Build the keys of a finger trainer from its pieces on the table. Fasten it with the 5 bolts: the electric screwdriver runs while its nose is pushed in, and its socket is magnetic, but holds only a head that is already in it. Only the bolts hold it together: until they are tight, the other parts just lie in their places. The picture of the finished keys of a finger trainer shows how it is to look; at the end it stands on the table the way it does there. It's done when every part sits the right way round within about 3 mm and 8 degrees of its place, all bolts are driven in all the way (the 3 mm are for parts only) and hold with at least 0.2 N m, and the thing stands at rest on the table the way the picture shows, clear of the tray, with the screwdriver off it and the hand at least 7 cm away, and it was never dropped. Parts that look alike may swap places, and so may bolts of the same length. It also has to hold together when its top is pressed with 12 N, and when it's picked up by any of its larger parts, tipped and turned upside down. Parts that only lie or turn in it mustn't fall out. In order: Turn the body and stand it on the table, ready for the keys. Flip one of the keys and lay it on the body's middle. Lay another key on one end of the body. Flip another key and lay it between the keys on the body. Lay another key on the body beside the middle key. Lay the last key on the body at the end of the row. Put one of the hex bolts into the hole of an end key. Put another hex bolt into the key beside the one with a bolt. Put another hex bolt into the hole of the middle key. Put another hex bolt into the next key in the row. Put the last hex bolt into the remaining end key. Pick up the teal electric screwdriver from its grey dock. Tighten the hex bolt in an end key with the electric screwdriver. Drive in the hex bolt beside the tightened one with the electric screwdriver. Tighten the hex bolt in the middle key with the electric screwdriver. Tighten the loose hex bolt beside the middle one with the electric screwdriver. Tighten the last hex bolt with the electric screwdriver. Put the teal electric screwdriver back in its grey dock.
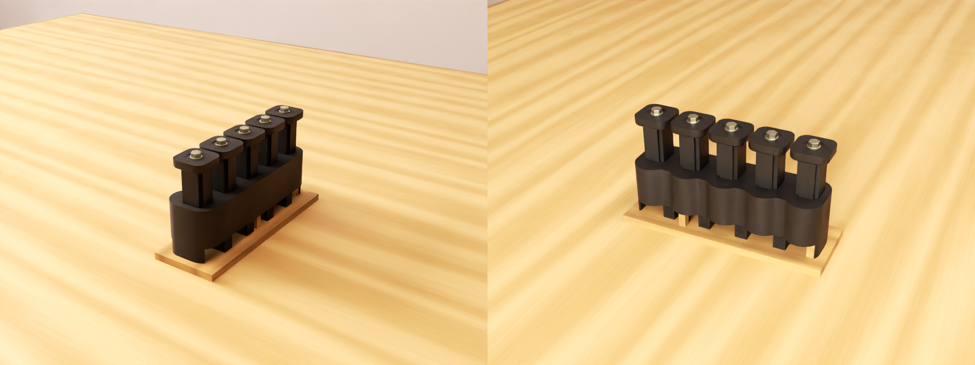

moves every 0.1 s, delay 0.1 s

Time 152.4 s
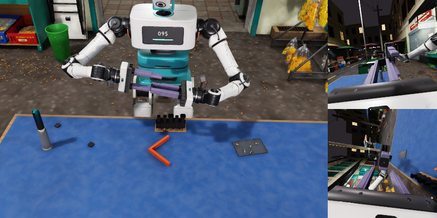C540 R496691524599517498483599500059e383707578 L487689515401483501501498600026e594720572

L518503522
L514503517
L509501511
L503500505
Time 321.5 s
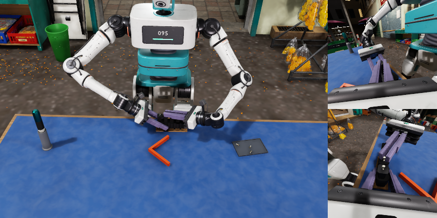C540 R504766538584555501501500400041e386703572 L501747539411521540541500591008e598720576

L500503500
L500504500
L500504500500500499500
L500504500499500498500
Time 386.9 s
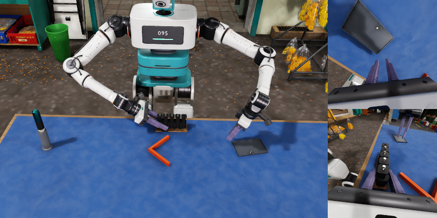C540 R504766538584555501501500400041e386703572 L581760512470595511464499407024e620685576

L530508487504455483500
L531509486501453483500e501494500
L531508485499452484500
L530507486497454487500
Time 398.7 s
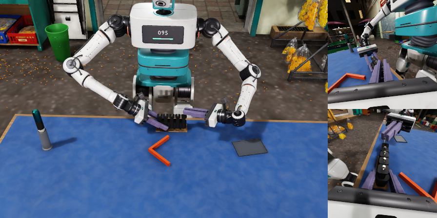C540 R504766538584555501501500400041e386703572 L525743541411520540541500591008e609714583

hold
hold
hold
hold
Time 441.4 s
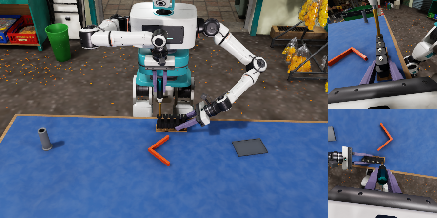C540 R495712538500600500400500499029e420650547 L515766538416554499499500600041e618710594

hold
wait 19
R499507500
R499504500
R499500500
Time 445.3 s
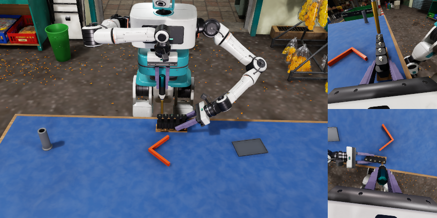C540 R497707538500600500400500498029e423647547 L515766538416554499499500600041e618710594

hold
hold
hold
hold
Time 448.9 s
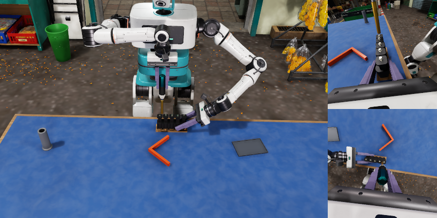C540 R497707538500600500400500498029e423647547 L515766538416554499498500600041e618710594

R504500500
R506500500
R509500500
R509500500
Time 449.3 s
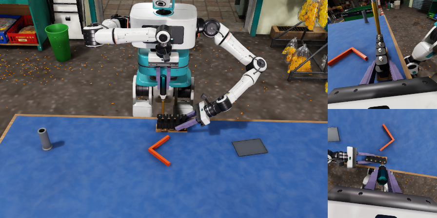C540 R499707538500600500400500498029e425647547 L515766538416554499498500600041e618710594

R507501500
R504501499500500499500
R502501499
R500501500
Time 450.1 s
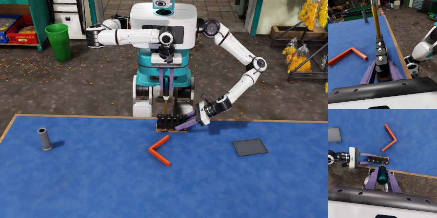C540 R502708538501600500400501498029e427648546 L515766538416554499499500600041e618710594

hold
hold
hold
R500501500
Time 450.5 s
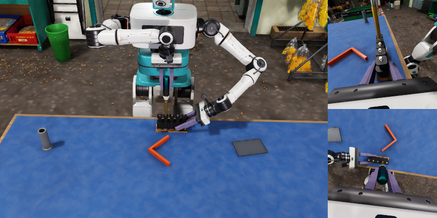C540 R502708538501600500400501498029e427648546 L515766538416554499499500600041e618710594

R500504500
R499506500
R500508500
hold
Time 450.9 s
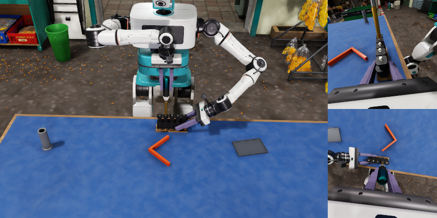C540 R502709538501600500400501498029e427648546 L515766538416554499498500600041e618710594

R500506500
hold
R500505500
R500506500
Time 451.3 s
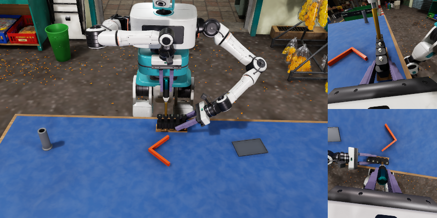C540 R502710538501600500400501498029e427649546 L515766538416554499498500600041e618710594

R500506501
R500506501
R500506501
R500507500
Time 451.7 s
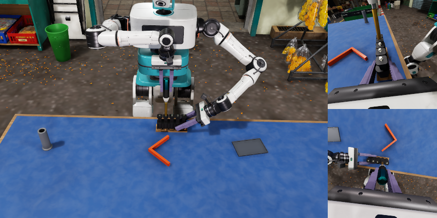C540 R502711538501600500400501498029e427649546 L515766538416554499498500600041e618710594

hold
hold
R500507501
hold
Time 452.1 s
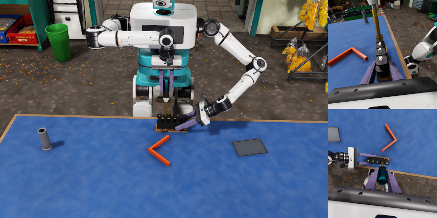C540 R502711538500600500400500498029e427649546 L515766538416554499498500600041e618710594

hold
R500507500
hold
hold
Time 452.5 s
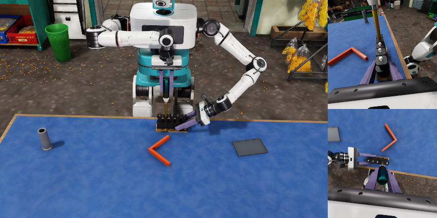C540 R502711538500600500400500498029e427649546 L515766538416554499498500600041e618710594

hold
R500507501
hold
hold
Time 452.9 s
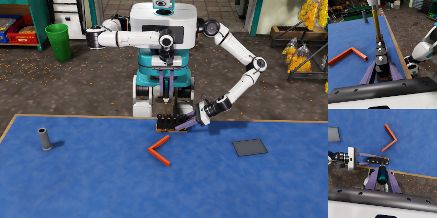C540 R502711538500600500400500498029e427650546 L515766538416554499498500600041e618710594

hold
R500507500
hold
hold
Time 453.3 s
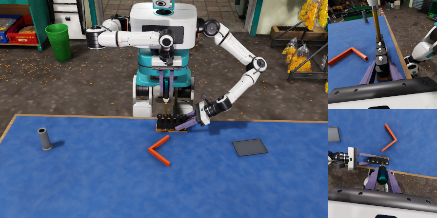C540 R502711538500600500400500498029e427650546 L515766538416554499498500600041e618710594

hold
hold
R500507501
hold
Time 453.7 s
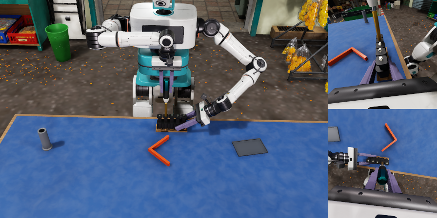C540 R502712538500600500400500497029e427650546 L515766538416554499498500600041e618710594

hold
hold
hold
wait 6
Re500513497
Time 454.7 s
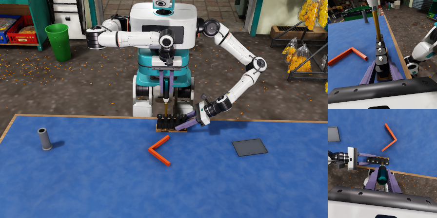C540 R502712538500600500400500498029e427650546 L515766538416554499498500600041e618710594

hold
hold
hold
hold
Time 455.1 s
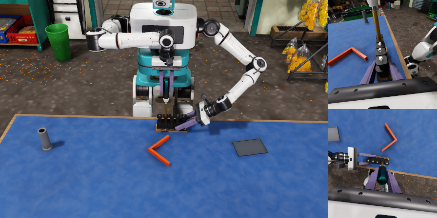C540 R502712538500600500400500498029e428652545 L515766538416554499498500600041e618710594

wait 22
R500505500
R500502500
R500496500
R501491501
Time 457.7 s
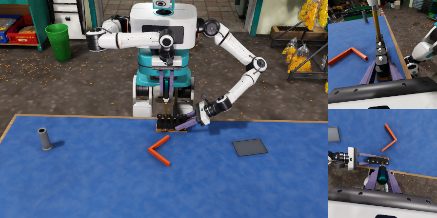C540 R502711538500600500400500498029e428652545 L515766538416554499498500600041e619710594

R503489500
R506487500
R507492500
R506496500
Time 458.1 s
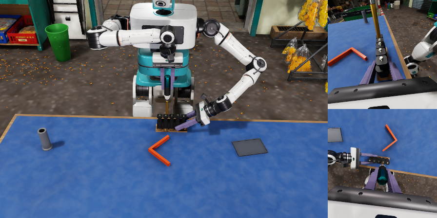C540 R504707538501600500400501498029e429650545 L515766538416554499499500600041e619710594

R504499500
hold
hold
hold
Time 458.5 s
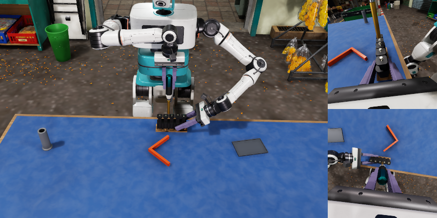C540 R505706538501600500400501498029e431649545 L515766538416554499499500600041e618710594

hold
R500499500
hold
hold
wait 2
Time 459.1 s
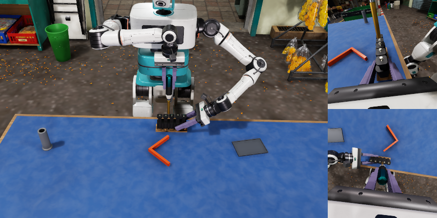C540 R505706538501600500400501498029e431649545 L515766538416554499499500600041e618710594

hold
hold
hold
hold
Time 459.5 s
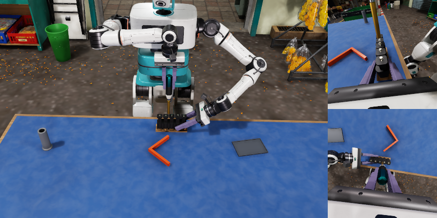C540 R505706538501600500400501498029e431649545 L515766538416554499499500600041e618710594

hold
hold
hold
hold
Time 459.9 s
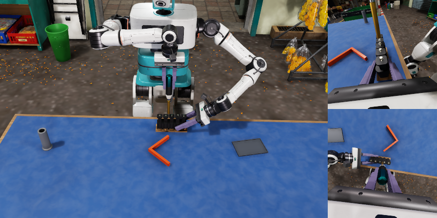C540 R505706538501600500400501498029e431649545 L515766538416554499499500600041e618710594

hold
hold
hold
hold
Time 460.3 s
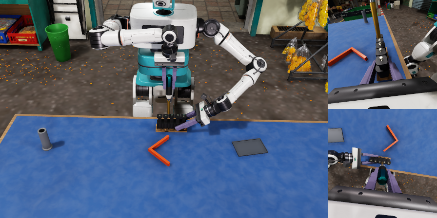C540 R505707538501600500400501498029e431649545 L515766538416554499499500600041e618710594

hold
hold
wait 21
R501499500
R503499500
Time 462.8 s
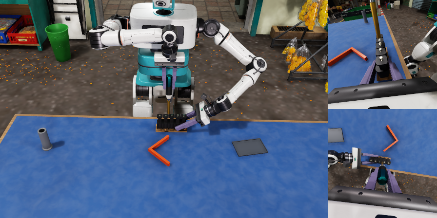C540 R505707538501600500400501498029e431649545 L515766538416554499499500600041e618710594

R506500500
R508500501
R508501501
R507501500
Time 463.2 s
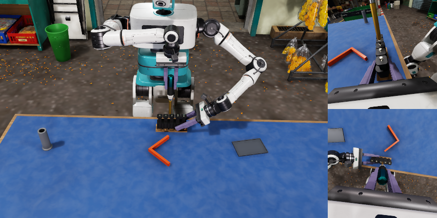C540 R508707538501600500400501498029e433649545 L515766538416554499499500600041e618710594

R504501500
hold
R500500500
R500500500
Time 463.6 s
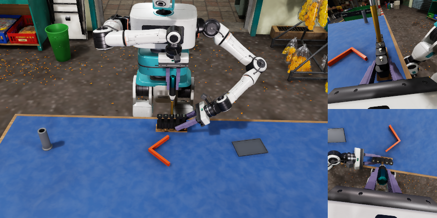C540 R510708538501600500400501498029e435650545 L515766538416554499499500600041e618710594

R500500500
hold
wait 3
R500500500
R500502500
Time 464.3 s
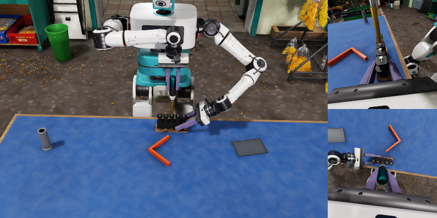C540 R510708538501600500400501498029e435650545 L515766538416554499499500600041e618710594

R500505500
R500506500
R500507500500500501500
R500506500
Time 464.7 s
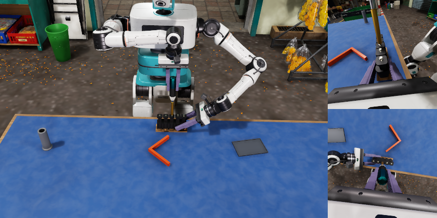C540 R510709538501600500400501498029e435651545 L515766538416554499499500600041e618710594

R500505501
R499506501
R499506500
R500506500
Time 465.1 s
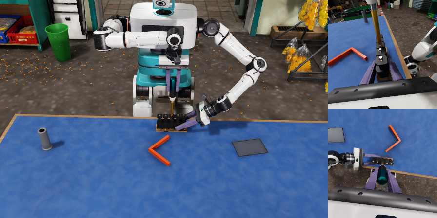C540 R510710539500600500400500498029e435651545 L515766538416554499499500600041e618710594

R500507500
hold
R499507500
hold
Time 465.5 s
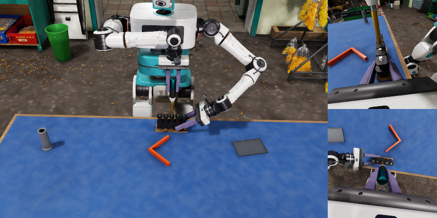C540 R510711538500600500400500498029e435651545 L515766538416554499499500600041e618710594

R499508500
hold
hold
hold
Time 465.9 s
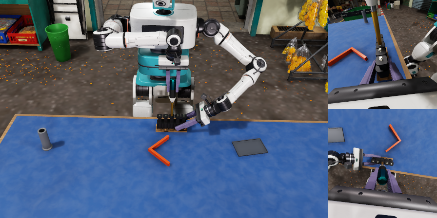C540 R510711538500600500400500498029e435651545 L515766538416554499499500600041e618710594

hold
R500508500
hold
hold
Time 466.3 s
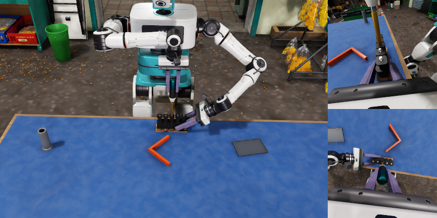C540 R510711538500600500400500498029e435651545 L515766538416554499499500600041e618710594

hold
hold
hold
R499508500
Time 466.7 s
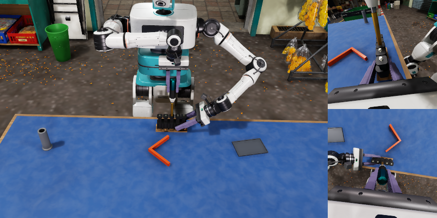C540 R510711538500600500400500498029e435651545 L515766538416554499499500600041e618710594

hold
hold
hold
hold
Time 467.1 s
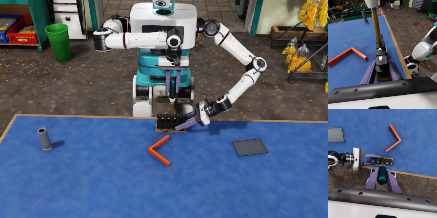C540 R510711538500600500400500498029e435652545 L515766538416554499499500600041e618710594

hold
R500507500
hold
R499508500
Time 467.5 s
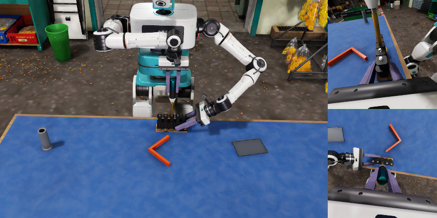C540 R510712538500600500400500497029e435652545 L515766538416554499499500600041e618710594

hold
hold
hold
hold
hold
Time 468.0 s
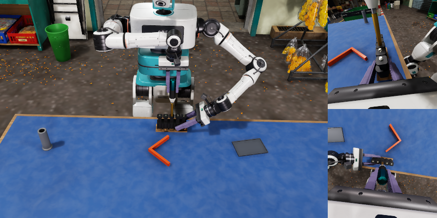C540 R510712538500600500400500498029e435652545 L515766538416554499499500600041e618710594

hold
hold
hold
hold
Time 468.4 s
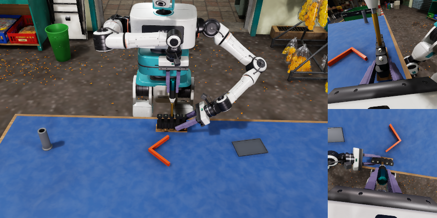C540 R510712538500600500400500498029e435652545 L515766538416554499499500600041e618710594

hold
hold
hold
hold
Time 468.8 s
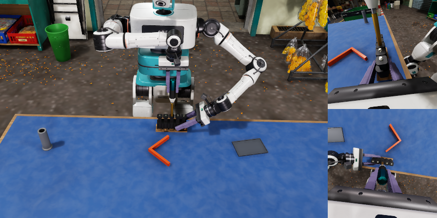C540 R510712538500600500400500498029e435652545 L515766538416554499499500600041e618710594

hold
hold
hold
hold
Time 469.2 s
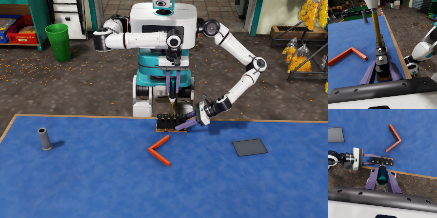C540 R510712538500600500400500498029e435652545 L515766538416554499499500600041e618710594

hold
hold
hold
hold
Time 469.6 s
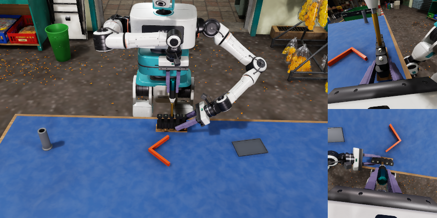C540 R510712538500600500400500498029e435652545 L515766538416554499499499600041e618710594

hold
hold
hold
hold
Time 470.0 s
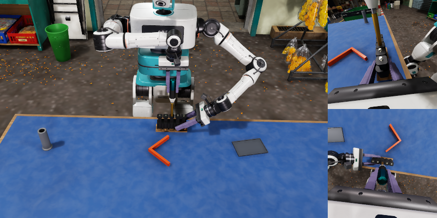C540 R510712538500600500400500498029e435652545 L515766538416554499499499600041e618710594

hold
hold
hold
hold
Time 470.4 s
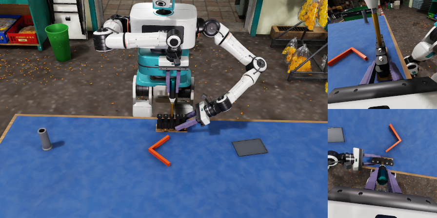C540 R510712538500600500400500498029e435652545 L515766538416554499499499600041e618710594

hold
hold
hold
hold
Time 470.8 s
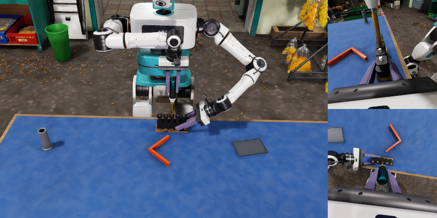C540 R510712538500600500400500498029e435652545 L515766538416554499499499600041e618710594

hold
hold
R500507500
R499505500
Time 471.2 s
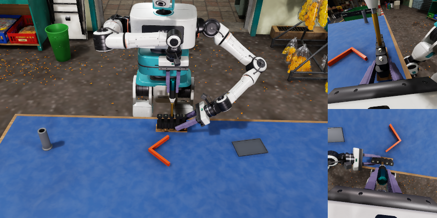C540 R510712538500600500400500498029e435652545 L515766538416554499499499600041e618710594

R499502500
R499495500
R499490500
R502488500
